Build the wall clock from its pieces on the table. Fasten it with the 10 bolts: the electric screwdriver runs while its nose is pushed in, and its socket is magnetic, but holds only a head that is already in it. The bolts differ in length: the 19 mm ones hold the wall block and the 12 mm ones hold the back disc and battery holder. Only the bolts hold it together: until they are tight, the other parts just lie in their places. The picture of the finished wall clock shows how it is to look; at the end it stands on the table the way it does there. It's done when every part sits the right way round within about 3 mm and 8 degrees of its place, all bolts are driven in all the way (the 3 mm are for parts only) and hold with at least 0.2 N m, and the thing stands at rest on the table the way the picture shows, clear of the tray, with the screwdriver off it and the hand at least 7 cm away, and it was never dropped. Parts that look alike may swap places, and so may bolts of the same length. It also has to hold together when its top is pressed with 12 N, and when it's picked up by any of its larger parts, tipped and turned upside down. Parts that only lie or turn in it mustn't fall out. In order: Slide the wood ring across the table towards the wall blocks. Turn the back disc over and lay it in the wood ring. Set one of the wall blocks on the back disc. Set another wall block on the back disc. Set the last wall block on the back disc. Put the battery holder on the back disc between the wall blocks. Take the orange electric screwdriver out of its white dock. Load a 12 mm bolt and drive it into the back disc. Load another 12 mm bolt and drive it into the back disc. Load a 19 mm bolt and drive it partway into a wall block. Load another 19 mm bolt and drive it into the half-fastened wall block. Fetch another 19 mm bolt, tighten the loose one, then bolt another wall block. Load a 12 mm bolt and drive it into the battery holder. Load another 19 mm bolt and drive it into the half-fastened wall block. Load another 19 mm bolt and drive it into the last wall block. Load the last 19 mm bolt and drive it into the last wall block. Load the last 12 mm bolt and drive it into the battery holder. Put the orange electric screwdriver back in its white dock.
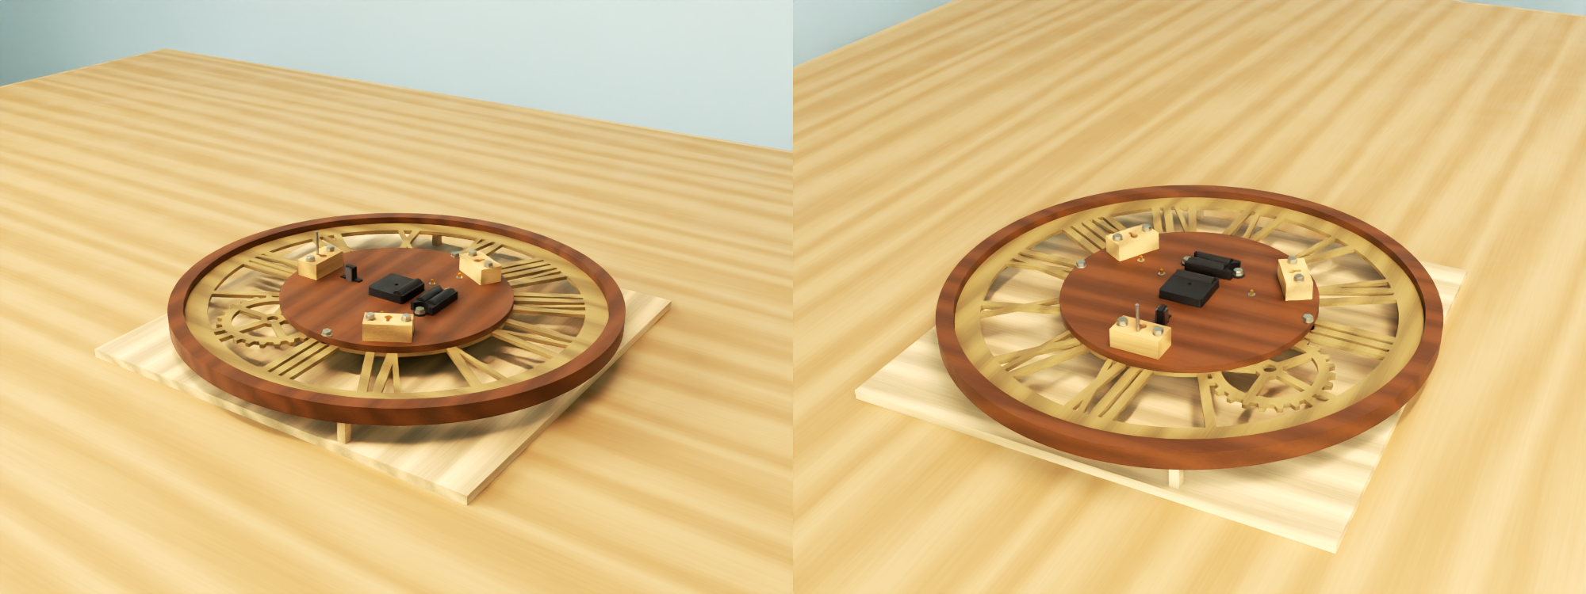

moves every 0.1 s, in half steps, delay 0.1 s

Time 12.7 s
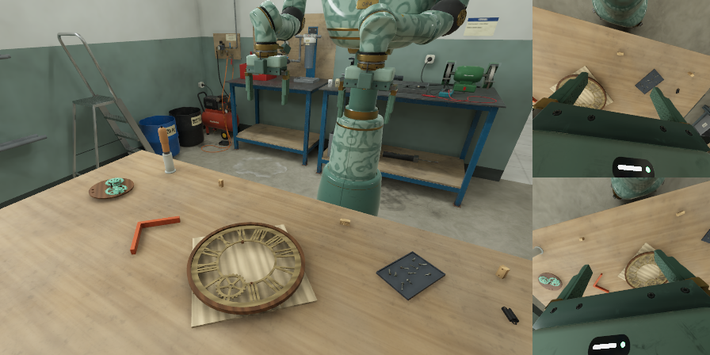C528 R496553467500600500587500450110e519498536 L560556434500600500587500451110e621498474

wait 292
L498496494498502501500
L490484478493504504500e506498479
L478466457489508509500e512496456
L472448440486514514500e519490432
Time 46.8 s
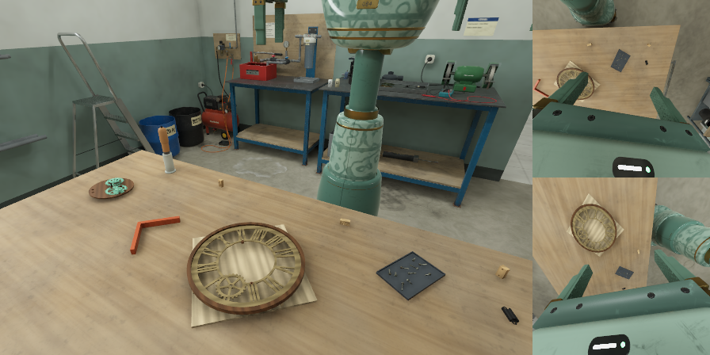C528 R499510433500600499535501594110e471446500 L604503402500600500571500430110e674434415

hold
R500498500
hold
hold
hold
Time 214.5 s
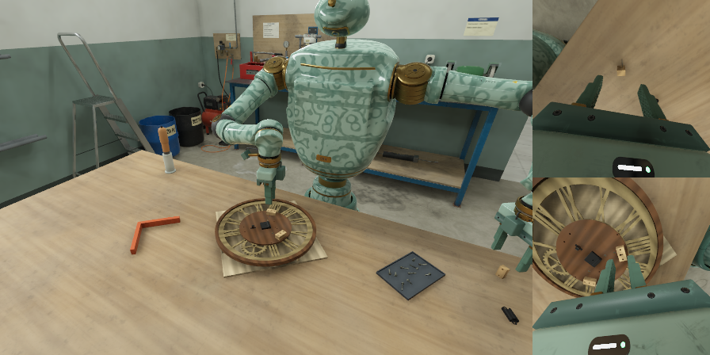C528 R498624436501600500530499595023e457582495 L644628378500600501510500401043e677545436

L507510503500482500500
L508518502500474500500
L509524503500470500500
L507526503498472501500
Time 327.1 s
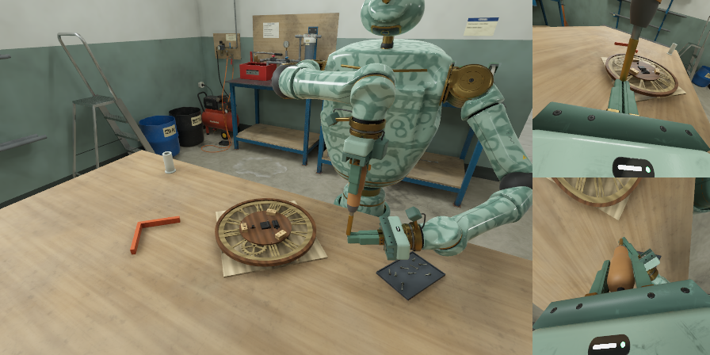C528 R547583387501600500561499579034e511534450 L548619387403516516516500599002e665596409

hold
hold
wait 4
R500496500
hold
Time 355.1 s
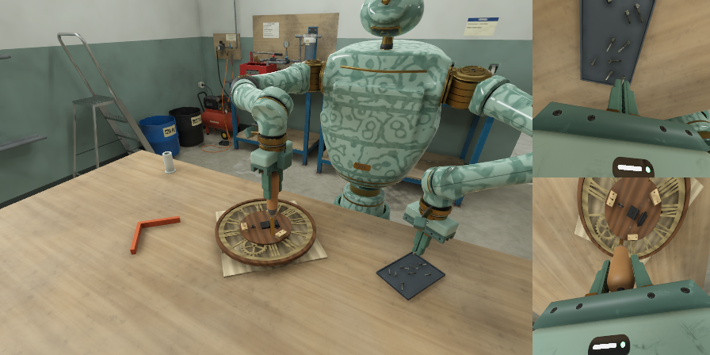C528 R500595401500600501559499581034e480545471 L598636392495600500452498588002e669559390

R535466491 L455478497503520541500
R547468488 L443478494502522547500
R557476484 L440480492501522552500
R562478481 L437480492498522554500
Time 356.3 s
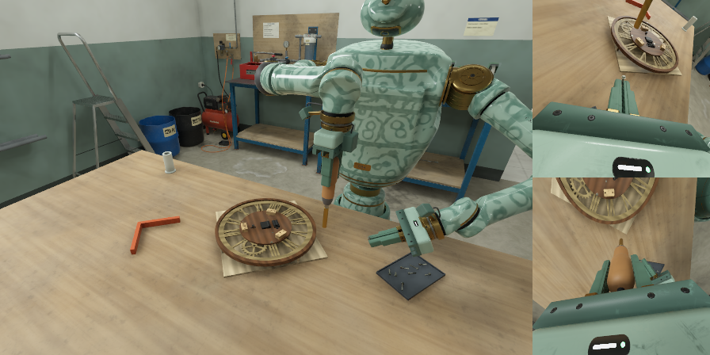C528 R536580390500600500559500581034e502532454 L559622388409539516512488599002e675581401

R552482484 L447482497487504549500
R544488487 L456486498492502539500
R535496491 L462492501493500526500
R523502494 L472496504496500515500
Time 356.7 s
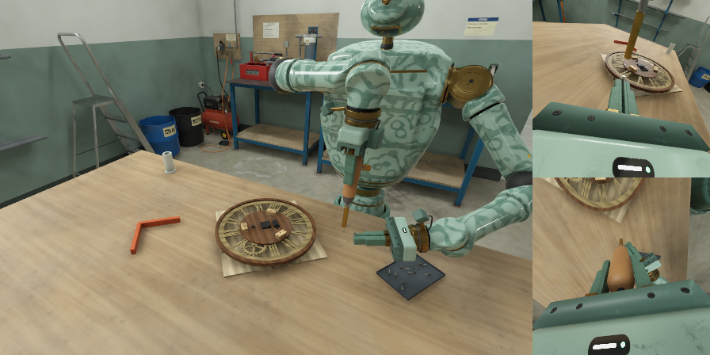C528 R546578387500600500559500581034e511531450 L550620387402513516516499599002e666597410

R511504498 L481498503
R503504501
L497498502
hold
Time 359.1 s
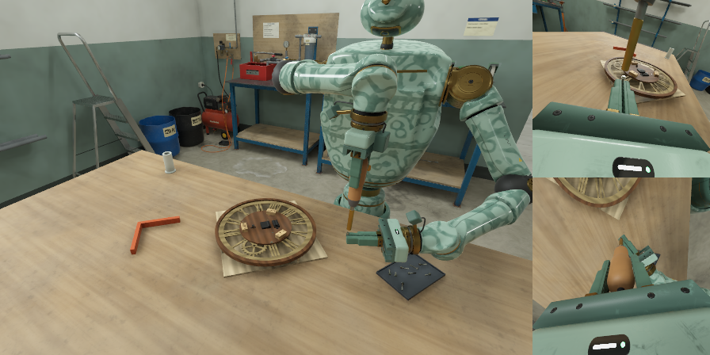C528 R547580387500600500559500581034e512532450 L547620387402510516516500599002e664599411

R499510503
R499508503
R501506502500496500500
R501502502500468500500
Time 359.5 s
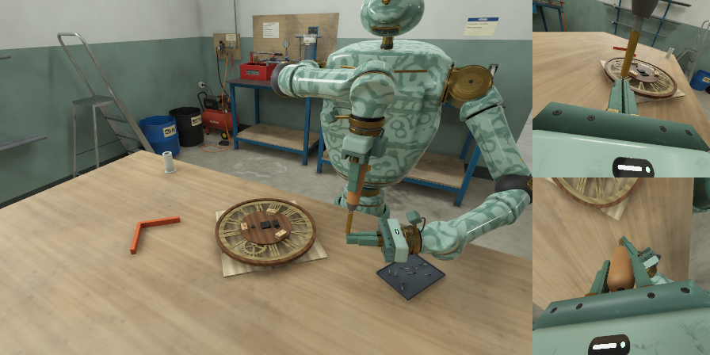C528 R547582387501600500559500581034e511533450 L547620387402511516516500599002e664599411

R500500500500432500500
R501500502500412500500
R501502502500408500500
R499502503499408498500
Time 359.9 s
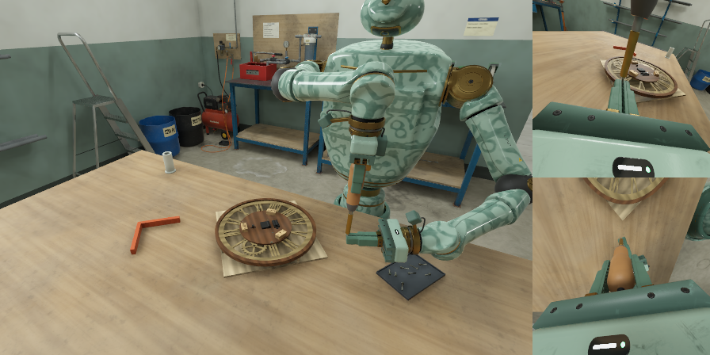C528 R547582387501600500520500598034e511537449 L547620387402511516516500599002e664598411

R499500503499408498500
R499500503500408500500
R499502503500408500500
R499502503500408500500
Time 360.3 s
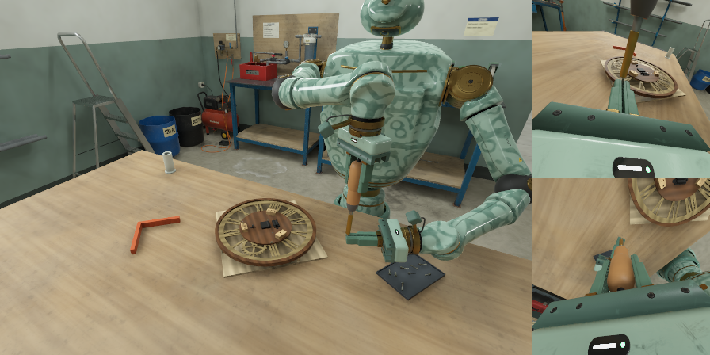C528 R547582387501600501445500583034e512543449 L547620387402511516516500599001e664598411

R502502506498408501500
R501500504498408501500 L500494500
R499500503500414500500
R498502501502472499500e500498500
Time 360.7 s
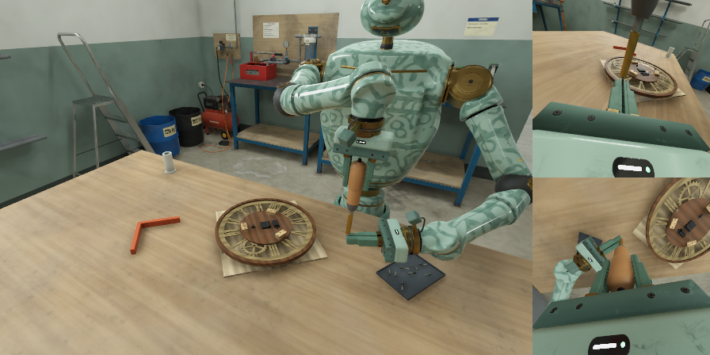C528 R547582388500600500407500536034e513547449 L547620387402511516516500599002e664598411

R500502500503544501500
R499500503501582502500
R502498503499592503500 L501498502
R498498504500594500500
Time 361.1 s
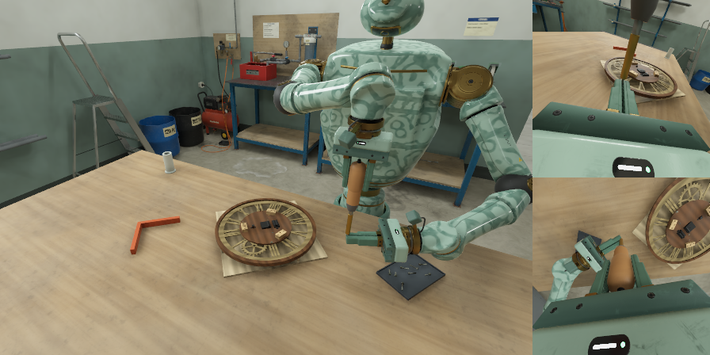C528 R547583387501600501413500550034e512545449 L547620387402511516516500599002e663598411

R499498503500592500500
R500498500501592502500e500484500
R499498498503592501500
R502498499501592502500
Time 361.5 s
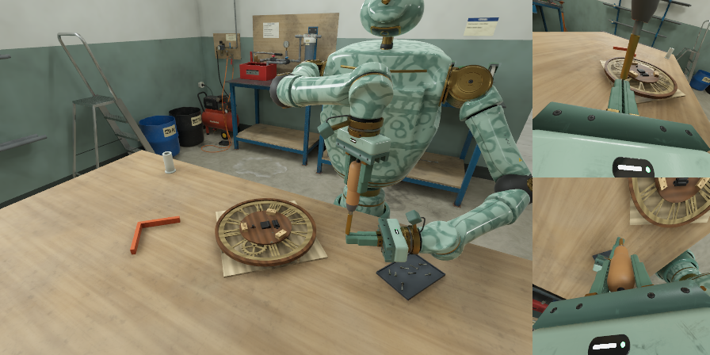C528 R547583387501600500466500594034e511540449 L547620387402511516516500599002e663599411

R500498500501592502500
R501498502501592502500
R499498503500590500500
R499498503500560500500
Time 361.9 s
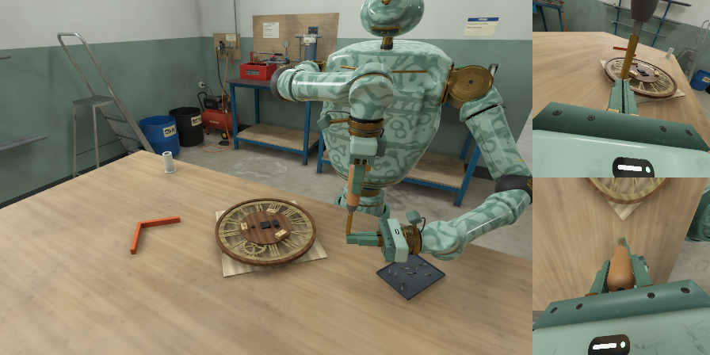C528 R547583387501600500542500591034e510534450 L547620387402511516516500599002e664599411

R503498501501524502500
R503498501
hold
hold
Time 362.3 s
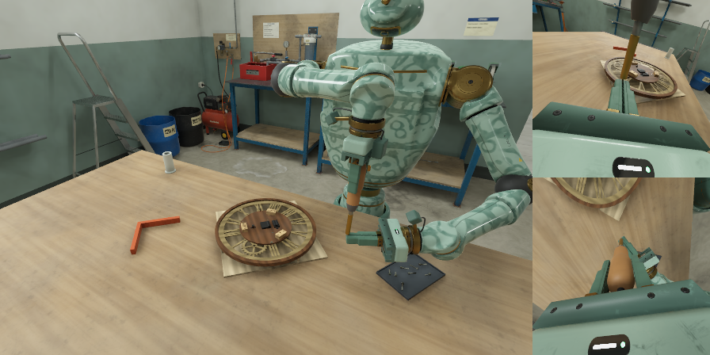C528 R547583387500600500559500581034e511533450 L547620387402511516516500599001e664599411

hold
hold
hold
hold
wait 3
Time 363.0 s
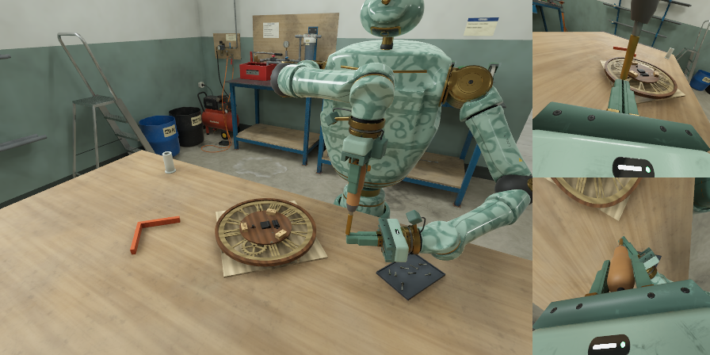C528 R547583387500600500559500581034e511533450 L547620387402511516516500599001e664599411

hold
L501500502500500500514
L501500502500500500506
hold
hold
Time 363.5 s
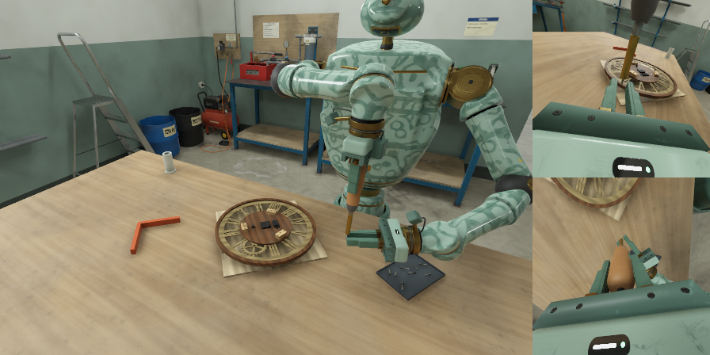C528 R547583387500600500559500581034e511533450 L547620387402511516516500599014e664599411

hold
R501490502
R500482500
R500474500
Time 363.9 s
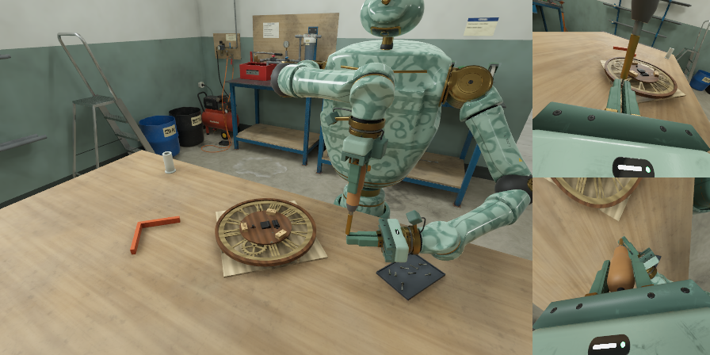C528 R547582387500600500559500581034e511532450 L547620387402511516516500599005e664599411

R503470501
R501472502
R499480503
R498488501
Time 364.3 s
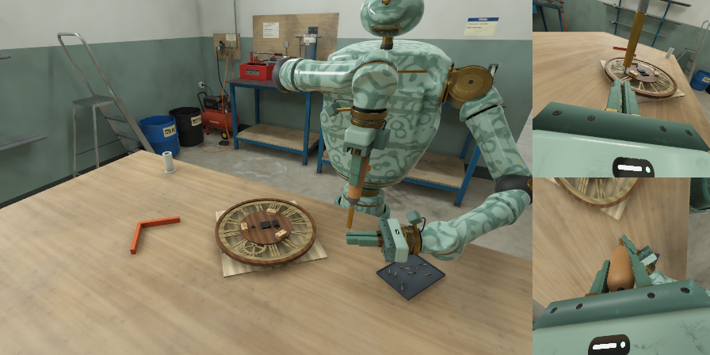C528 R547577387500600500559500581034e512530450 L547620387402510516516500599005e664599411

hold
hold
hold
hold
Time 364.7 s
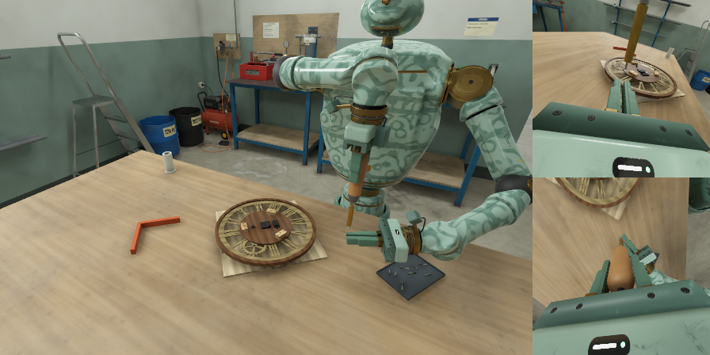C528 R547576387500600500559500581034e512529450 L547620387402510516516500599005e664599411

hold
hold
hold
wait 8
L500498500500500500507
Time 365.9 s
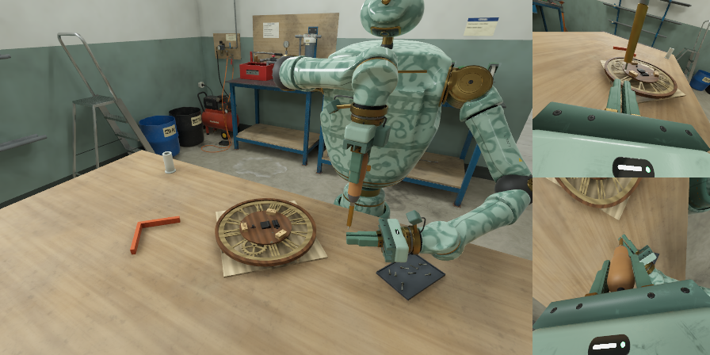C528 R547576387500600500559500581034e512529450 L547620387402511516516500599005e664599411

R498496504 L506498501
R492494510 L512500499499500496500
R478496522 L523502499500500486500
R464502536 L534504497502500477500
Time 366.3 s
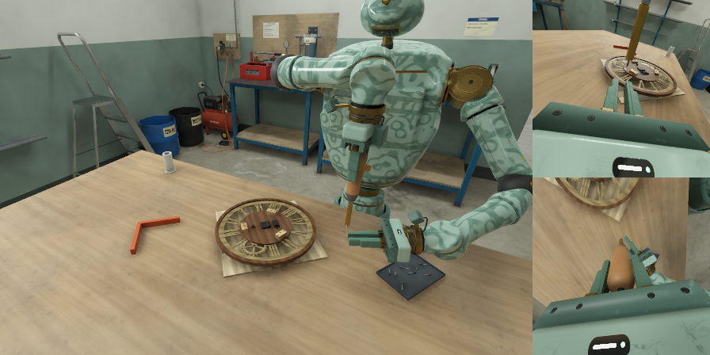C528 R546576388500600500559500581034e511529451 L549620387402513516516500599012e665598411

R448510552 L544508494500498464500
R434516563 L553514493501498451500
R426522569 L557518491502496446500
R424524570 L558520493501494444500
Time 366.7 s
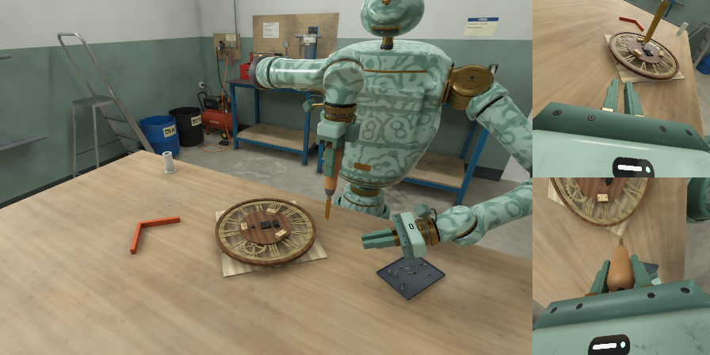C528 R531580401500600499559500581034e491531462 L560623385412545514513493599012e674577399

R424524570 L559520492500494442500
R424524570 L561520491501492440500
R425524572 L563520489499490441500
R423526573 L563520487496490440500
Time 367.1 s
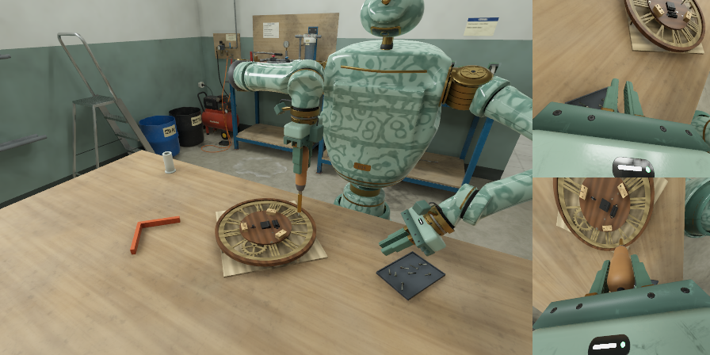C528 R515585416500600499559500581034e475535477 L573627383438577510503490599012e675561392

R423526573 L564518488496490440500
R425526572 L564514488496490440500
R430526568 L560514489496490443500
R434526563 L555516489493490447500
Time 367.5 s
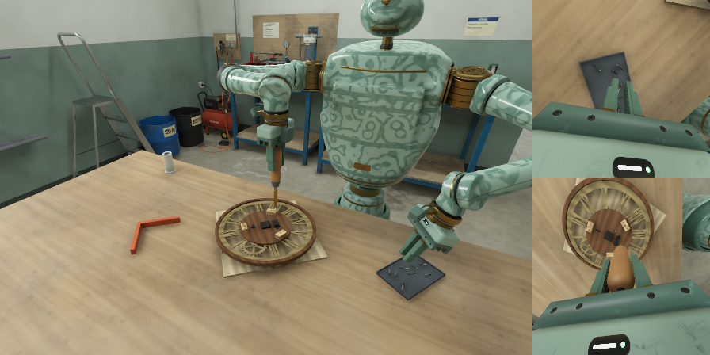C528 R501591430501600500559500581034e467538491 L585630381470595504492493599012e671556390

R448526549 L543518493494492456500
R466524535 L531516496495494467500
R483518518 L518514498497496481500
R494510506 L507512500499498491500
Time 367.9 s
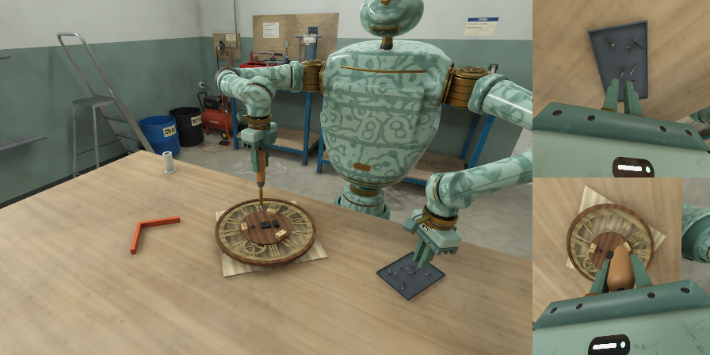C528 R491597439500600500559500581034e462543505 L593634379497600499485500599012e663552386

R498504501
hold
hold
hold
hold
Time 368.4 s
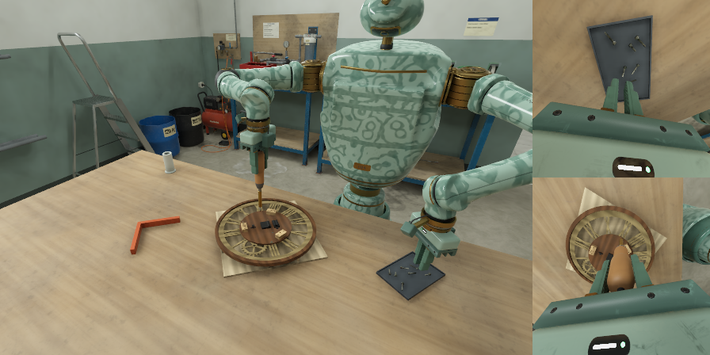C528 R490598439500600500559500581034e462544506 L594635379500600499485501599012e661553386

L500500500
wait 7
R501498502
R501502502
R502504503
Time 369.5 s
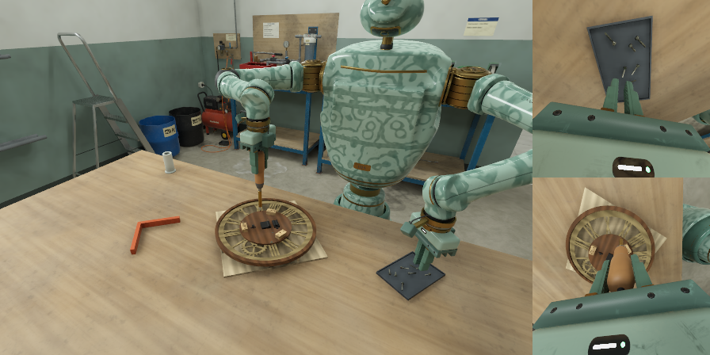C528 R490598439500600500559500581034e462544506 L594636379500600499485501599012e661553386

R501504502
R501504502
R501504502
R499504503
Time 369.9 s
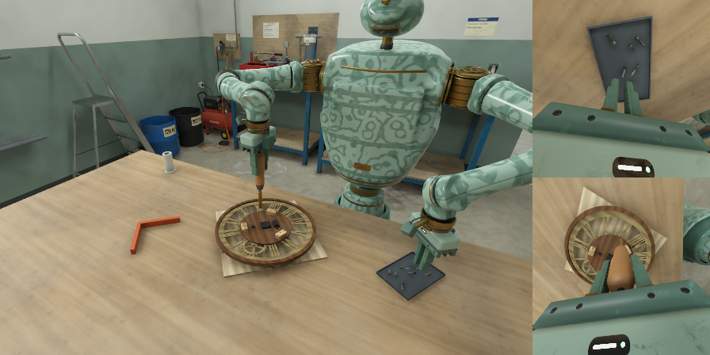C528 R490600439500600500559500581034e462545506 L594636379500600499485501599012e661553386

R498504501
R498506501
R500508500
hold
